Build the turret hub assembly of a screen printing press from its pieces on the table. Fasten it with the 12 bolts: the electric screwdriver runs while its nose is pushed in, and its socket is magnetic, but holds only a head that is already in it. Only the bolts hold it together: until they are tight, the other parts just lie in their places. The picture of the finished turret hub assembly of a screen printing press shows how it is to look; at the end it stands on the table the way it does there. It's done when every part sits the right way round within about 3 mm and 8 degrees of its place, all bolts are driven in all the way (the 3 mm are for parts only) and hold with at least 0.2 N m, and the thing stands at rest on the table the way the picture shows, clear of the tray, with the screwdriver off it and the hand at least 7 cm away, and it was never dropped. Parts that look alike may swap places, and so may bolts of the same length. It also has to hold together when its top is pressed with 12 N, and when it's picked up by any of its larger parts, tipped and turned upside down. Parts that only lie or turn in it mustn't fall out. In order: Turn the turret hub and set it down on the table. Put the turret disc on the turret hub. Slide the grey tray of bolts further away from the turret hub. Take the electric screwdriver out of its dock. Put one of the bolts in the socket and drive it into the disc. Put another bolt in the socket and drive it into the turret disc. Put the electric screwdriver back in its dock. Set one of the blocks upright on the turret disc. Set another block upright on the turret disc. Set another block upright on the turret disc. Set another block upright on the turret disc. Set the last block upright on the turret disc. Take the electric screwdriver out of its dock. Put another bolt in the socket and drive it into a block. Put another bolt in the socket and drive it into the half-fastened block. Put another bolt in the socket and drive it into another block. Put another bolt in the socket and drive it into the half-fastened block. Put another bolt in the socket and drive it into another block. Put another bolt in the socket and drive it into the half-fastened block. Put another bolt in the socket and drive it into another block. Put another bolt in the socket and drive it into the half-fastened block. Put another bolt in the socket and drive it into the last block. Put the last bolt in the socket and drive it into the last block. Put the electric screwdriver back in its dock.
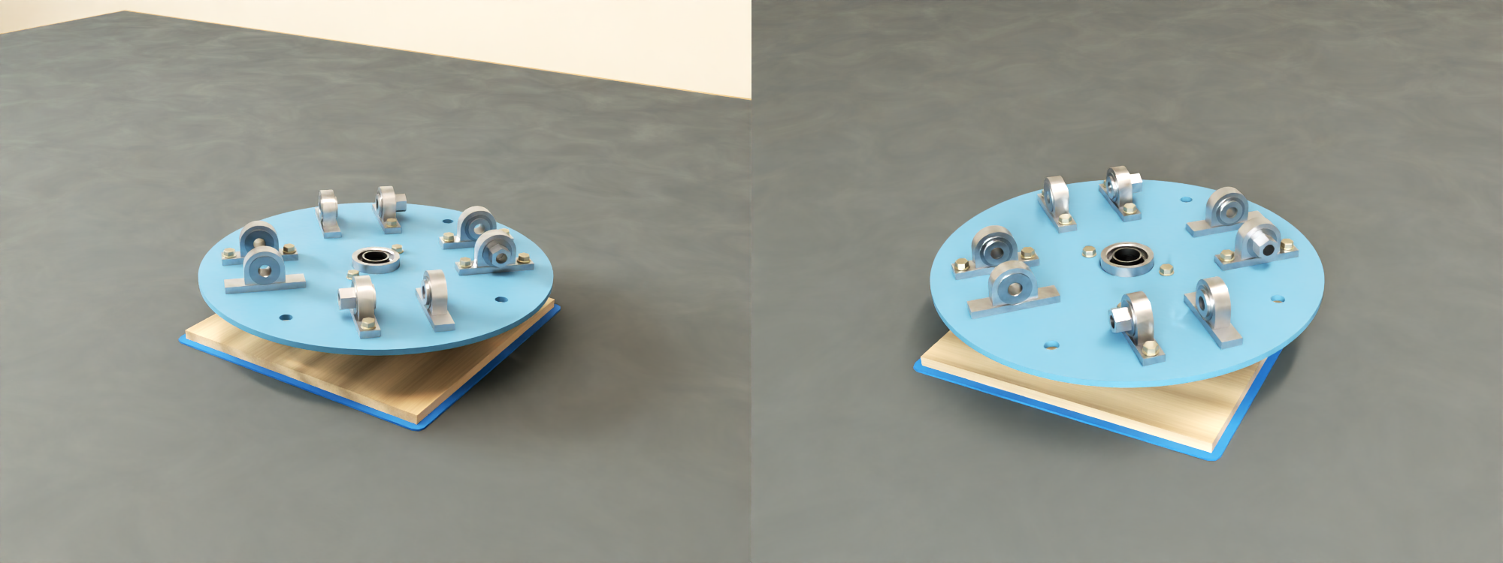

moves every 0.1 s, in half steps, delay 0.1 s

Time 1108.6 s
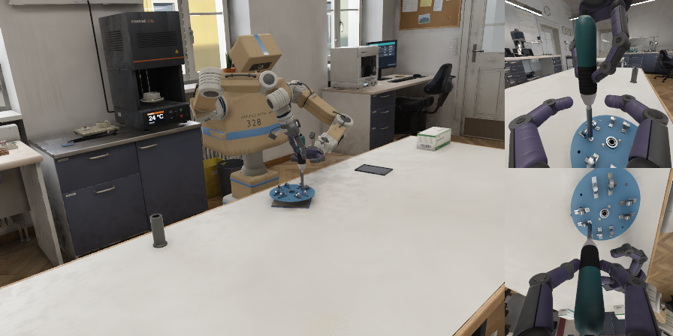C518 R540614625534593513467499594024t500481645i500521646e460540625 L542621632458500409409499542044t500530630i500470631e600614743

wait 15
R499498501
R497502503
R497504503
hold
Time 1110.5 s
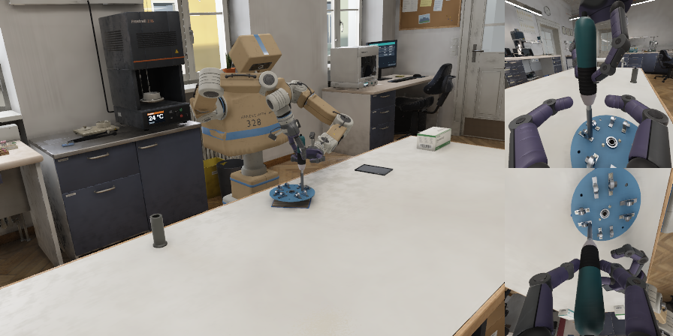C518 R540614625534593513467499594024t500481645i500521646e460540625 L542621632458500409409499542044t500530630i500470631e600614743

hold
hold
hold
hold
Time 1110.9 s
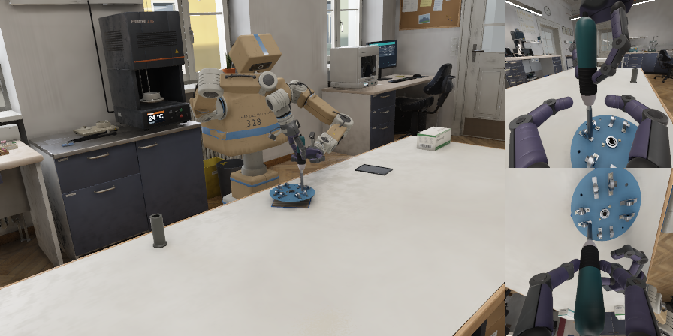C518 R540614625535593513467499594024t500481645i500521646e460540625 L542621632458500409409499542044t500530630i500470631e600614743

hold
hold
R499498501
R500492503
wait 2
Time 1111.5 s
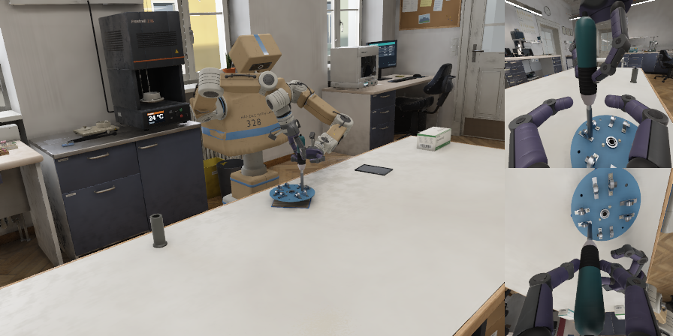C518 R540614625534593513467499594024t500481645i500521646e460540625 L542621632458500409409499542044t500530630i500470631e600614743

L498496504
hold
hold
R499494501
hold
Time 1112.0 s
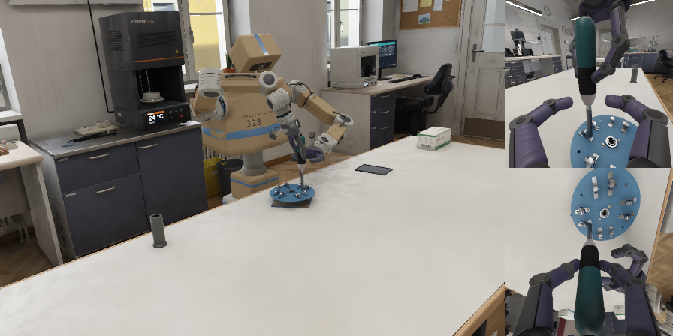C518 R540614625534593513467499594024t500481645i500521646e460540625 L542621632458500409409499542044t500530630i500470631e600614743

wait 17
R499496501500500503500
hold
R500496503500500500500
hold
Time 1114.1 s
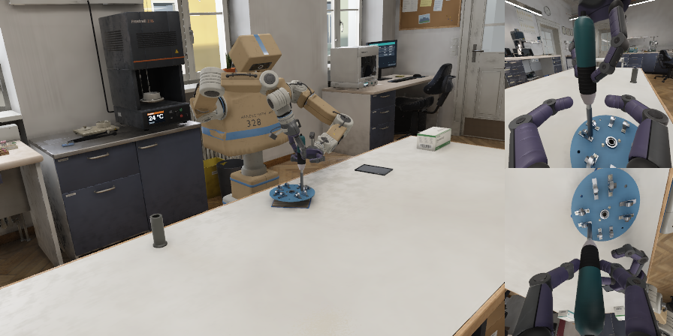C518 R540614624533594513467499594024t500481645i500521646e461540626 L542621632458500409409499542044t500530630i500470631e600614743

hold
hold
hold
hold
